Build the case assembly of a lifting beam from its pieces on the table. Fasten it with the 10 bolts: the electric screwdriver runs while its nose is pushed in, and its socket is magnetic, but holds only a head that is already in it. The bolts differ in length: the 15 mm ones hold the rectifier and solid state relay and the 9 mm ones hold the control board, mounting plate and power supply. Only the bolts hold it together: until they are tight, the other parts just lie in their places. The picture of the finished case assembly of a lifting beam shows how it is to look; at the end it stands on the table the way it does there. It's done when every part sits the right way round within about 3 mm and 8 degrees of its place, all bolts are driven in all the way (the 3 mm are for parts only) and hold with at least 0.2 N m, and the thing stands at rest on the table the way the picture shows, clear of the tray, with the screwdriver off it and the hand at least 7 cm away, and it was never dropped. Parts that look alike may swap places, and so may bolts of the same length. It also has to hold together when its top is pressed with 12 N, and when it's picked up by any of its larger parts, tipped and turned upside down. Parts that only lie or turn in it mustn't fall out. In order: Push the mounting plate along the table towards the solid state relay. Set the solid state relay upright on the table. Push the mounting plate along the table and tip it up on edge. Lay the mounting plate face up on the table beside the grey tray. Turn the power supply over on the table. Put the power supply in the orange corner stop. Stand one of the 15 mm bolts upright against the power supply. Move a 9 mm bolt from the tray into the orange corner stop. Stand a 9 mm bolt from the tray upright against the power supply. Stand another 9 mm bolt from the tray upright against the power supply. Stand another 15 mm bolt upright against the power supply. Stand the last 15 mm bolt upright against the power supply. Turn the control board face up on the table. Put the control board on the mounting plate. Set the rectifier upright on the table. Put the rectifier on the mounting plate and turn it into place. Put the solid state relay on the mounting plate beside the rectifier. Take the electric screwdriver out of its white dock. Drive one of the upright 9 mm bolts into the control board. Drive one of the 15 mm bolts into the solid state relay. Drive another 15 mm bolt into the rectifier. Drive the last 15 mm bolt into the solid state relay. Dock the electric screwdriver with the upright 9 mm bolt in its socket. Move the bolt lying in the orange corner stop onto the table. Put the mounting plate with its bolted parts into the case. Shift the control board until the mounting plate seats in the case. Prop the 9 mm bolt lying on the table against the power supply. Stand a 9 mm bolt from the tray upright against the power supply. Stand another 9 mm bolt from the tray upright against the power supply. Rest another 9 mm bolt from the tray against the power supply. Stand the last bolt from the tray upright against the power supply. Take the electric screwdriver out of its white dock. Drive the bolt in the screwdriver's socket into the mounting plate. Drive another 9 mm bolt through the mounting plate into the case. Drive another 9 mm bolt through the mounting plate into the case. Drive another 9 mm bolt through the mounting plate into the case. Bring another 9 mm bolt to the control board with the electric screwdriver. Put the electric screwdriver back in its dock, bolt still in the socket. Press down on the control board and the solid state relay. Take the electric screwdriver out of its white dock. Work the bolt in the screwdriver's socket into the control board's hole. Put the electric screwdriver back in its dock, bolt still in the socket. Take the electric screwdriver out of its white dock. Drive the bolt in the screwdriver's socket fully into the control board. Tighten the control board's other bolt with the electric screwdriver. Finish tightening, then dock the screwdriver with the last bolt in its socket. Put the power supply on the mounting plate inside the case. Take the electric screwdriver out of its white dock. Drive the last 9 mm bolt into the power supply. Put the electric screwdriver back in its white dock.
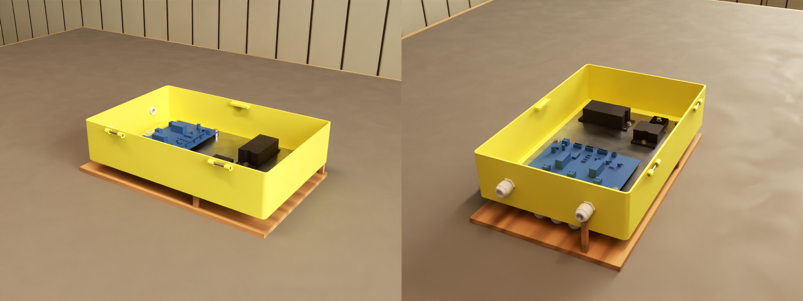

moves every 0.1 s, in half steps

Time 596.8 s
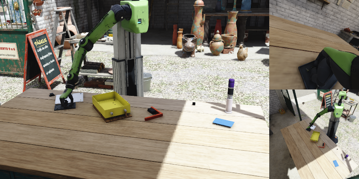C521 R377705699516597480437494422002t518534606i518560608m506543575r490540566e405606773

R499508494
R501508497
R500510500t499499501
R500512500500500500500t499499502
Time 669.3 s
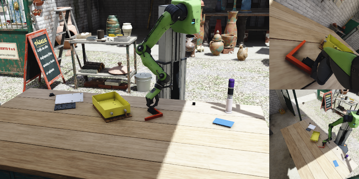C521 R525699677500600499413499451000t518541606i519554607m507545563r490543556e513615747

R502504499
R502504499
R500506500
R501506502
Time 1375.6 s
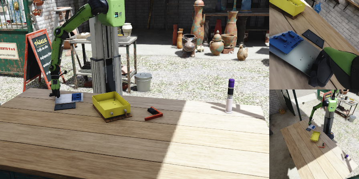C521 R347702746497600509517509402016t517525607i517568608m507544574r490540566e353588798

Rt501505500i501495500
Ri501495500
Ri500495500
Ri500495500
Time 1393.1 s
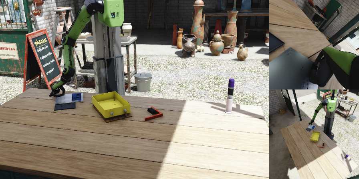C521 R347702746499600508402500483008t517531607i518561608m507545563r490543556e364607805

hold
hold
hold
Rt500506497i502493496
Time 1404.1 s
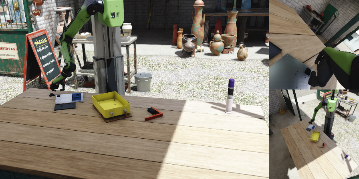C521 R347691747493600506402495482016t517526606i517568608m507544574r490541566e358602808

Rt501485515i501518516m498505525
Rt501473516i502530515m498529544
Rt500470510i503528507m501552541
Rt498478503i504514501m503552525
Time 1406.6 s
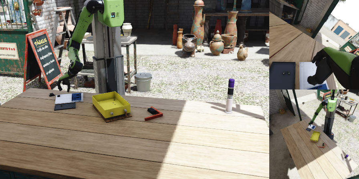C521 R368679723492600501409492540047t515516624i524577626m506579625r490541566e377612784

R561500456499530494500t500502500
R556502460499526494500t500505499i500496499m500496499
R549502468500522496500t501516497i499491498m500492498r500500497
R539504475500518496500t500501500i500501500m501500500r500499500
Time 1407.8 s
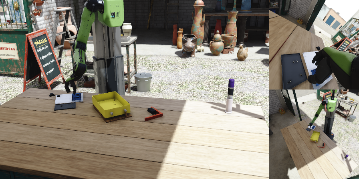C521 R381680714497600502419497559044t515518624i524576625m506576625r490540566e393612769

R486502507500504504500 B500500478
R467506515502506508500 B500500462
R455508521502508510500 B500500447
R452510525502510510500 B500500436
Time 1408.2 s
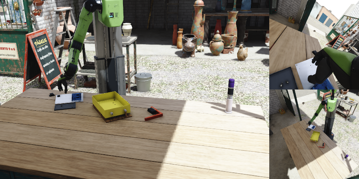C521 R359681727492600504430492571044t515517624i524576625m506576625r490540566e384612775

R459510526504510509500 B500500428
R470508521503508507500 B500500426
R481504516 B500500425
R493500508501502502500 B500500430
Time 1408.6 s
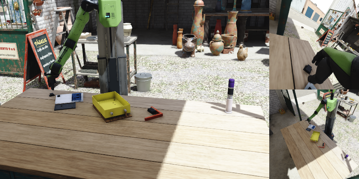C521 R332683753490599509451487586044t515517624i524576625m506576625r490540566e370611791

R504498498500500500500 B500500437
R514494487498496496500 B500500449
R522492476496494495500 B500500462
R528490467495492494500 B500500478
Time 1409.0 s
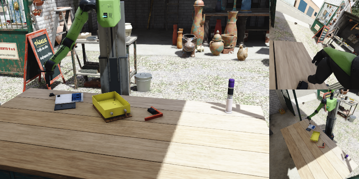C521 R324682766493599508461490591044t515517624i524576625m506576625r490540566e363611803

R534490460492490493500
R533490458492490493500
R525494468495492494500
R516496482
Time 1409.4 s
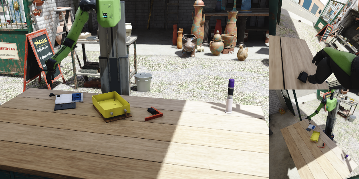C521 R330680759498600503455496589044t515517624i524576625m506576625r490540566e365612802

R506498493499498498500
hold
hold
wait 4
R500502500
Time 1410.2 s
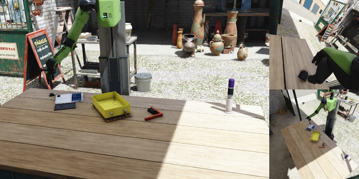C521 R330680759498600503454497589044t515517624i524576625m506576625r490540566e366612802

R500512500e500512500
R502528499e500530500
R502542499e500546500
R500548500e500550500
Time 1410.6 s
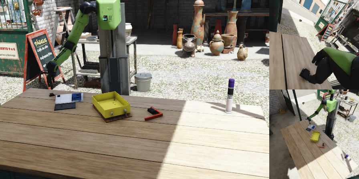C521 R330687759498600503455497589044t515517624i524576625m506576625r490540566e366617802

R500544500e500546500
R500532500e500532500
hold
hold
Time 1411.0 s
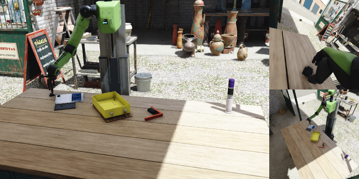C521 R330692759498600503455497589044t515517624i524576625m506576625r490540566e366624802

hold
hold
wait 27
R498508501500502500500
R495516504500504500500
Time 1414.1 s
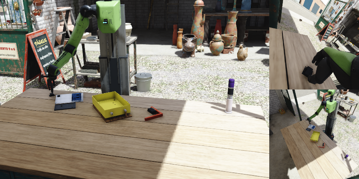C521 R330692759498600503455497589044t515517624i524576625m506576625r490540566e366624802

R496524502
R498526501499502498500
R500524500
R501522502499500498500
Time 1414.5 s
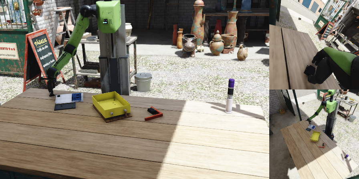C521 R329697759499600503457497590044t515517624i524576625m506576625r490540566e367624799

R502516499497500499500
R502512499
R500508500
R500508500
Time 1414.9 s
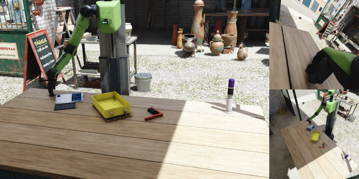C521 R329700759500600501457499590044t515517624i524576625m506576625r490540566e367624798

hold
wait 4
Rt500503500i500498500m500498500
Rt500505500i500495500m500495500
Rt500505500
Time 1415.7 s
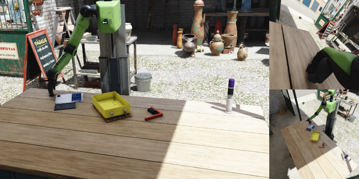C521 R329701759500600501457499590037t515521624i524573625m506573625r490540566e367624798

Rt500505500i500495500m500495500
Rt500504500i500495500m500495500
Rt500504500i500495500m500495500
R500500500t500501500i500495500m500495500
Rt500505499i500498499m500498499
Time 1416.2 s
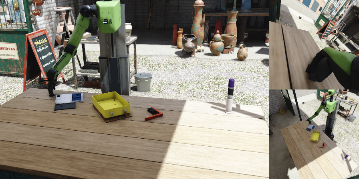C521 R329701759500600501457499590029t515524625i524568626m506568626r490540566e367624798

Rt501512497i499496499m500496498r500500497
Rt502519495i499494498m500494497
Ri499493498m500493497r500500497
Ri499491498m500491497r500500497
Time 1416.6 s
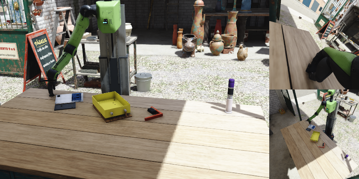C521 R329701759500600501457499590027t515526624i523568625m506568625r490540563e367624798

Rt501517496
Rr500500497
Rr500500497
hold
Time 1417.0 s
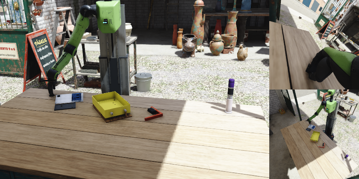C521 R329701759500600501457499590027t515526624i523568625m507568625r490540560e367624798

Rr500501497
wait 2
Rr500501499
hold
Rr500502499
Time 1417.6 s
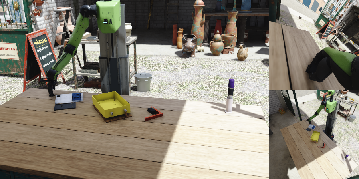C521 R329701759500600501457499590027t515526624i523568625m507568625r490543556e367624798

hold
hold
R500496500
R500494500
R500490500
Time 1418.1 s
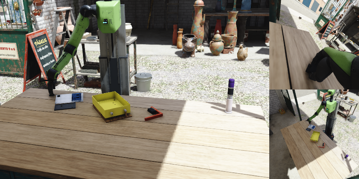C521 R329700759500600501457499590027t515526624i523568625m507568625r490544555e367624798

R500486500
R500480500503500501500
R500478500
R502486499
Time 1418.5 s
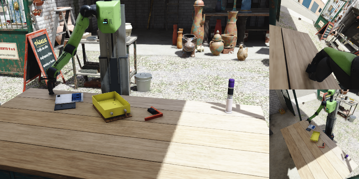C521 R329696759499600503456497590027t515526624i523568625m507568625r490544555e366624799

hold
R501498502500500500500
hold
R500500500
hold
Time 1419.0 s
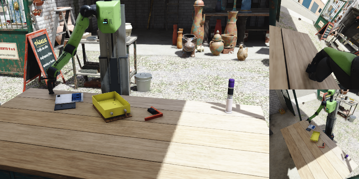C521 R329696759499600503456497590027t515526624i523568625m507568625r490544555e366624800

hold
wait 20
Rm499492498
hold
hold
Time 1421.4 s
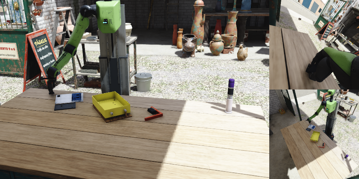C521 R329696759499600503456497590027t515526624i523568625m506568626r490544555e366624800

hold
Rm500492497
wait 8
R500498500
R500490500e499492503
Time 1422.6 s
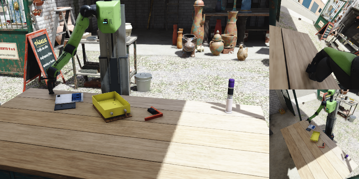C521 R329696759499600503456497590027t515526624i523568625m506568625r490544555e366624800

R500480500e499482503
R500478500
R501488502i500492498e501488502
hold
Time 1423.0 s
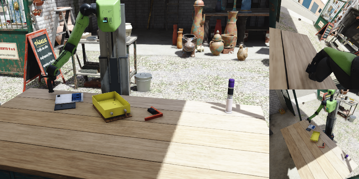C521 R329692759499600503456497590027t515526624i524568625m506568625r490544555e366621800

hold
hold
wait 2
R500496500
R500484500501500502500
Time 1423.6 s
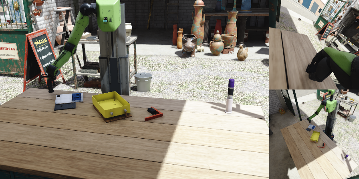C521 R329692759499600503456497590027t515526624i524568625m506568625r490544555e366621800

R500470500
R500464500502500504500
R500468500
R500480500
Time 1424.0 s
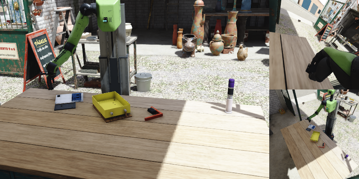C521 R329686759497600504456495590027t515526624i524568625m506568625r490544555e365621802

hold
hold
hold
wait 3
R505500496 B500500508
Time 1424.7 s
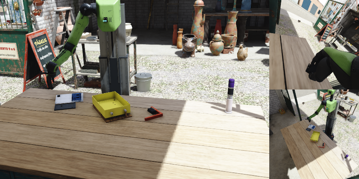C521 R329685759497600504456495590027t515526624i524568625m506568625r490544555e365620802

R512498488498496496500 B500500522
R521494475495492494500 B500500535
R525492473495492494500 B500500534
R514496487498498496500 B500500521
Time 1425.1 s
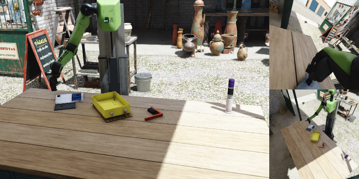C521 R341684745500600501445499584027t515526624i524568625m506568625r490544555e370621795

R492502511502504504500
R474506525503506505500
R476506525504506505500
R486502513
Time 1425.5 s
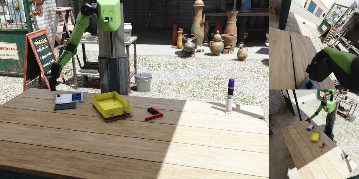C521 R337685749497600504448495585027t515526624i524568625m506568625r490544555e369621795

R495500504501502502500
hold
hold
Ri498491498
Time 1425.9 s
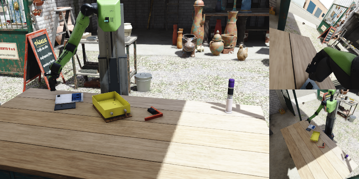C521 R337685749496600504448495585027t515526624i524568625m506568625r490544555e369620795

hold
R502500499
hold
hold
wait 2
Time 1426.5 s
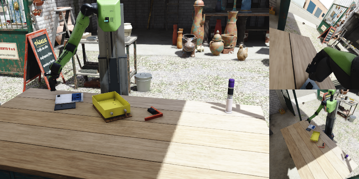C521 R337685749496600504448495586027t515526624i524568626m506568625r490544555e369621795

hold
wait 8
R501502502502504499500
R505504502504510500500
R517508499508518498500
